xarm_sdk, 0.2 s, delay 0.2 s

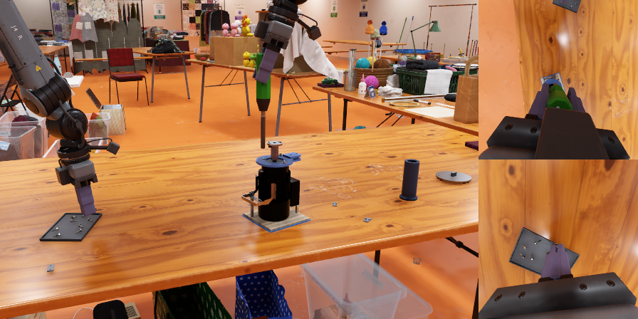R 124 -335 815, 2 11 -99, 100 3 2, 2. L 296 41 1114, -17 -30 -94, -88 48 0, 37. Base. Camera 1160 -602 1236, -79 53 -29, 56 83 -1
right.set_servo_cartesian([124.2, -334.6, 815.2, 178.6, -6.5, 91.9])
right.set_gripper_position(14)
left.set_servo_cartesian([296.2, 40.8, 1113.6, 179.9, -20.1, -118.6])
left.set_gripper_position(332)
base.move(0.0, 0.0, 0.0)

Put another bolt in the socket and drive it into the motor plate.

right.set_servo_cartesian([150.5, -272.0, 846.0, 176.6, -23.1, 90.5])
right.set_gripper_position(0)
left.set_servo_cartesian([272.9, 11.2, 1176.0, 179.9, -20.1, -118.6])
left.set_gripper_position(242)
base.move(0.1, -0.2, 0.0)
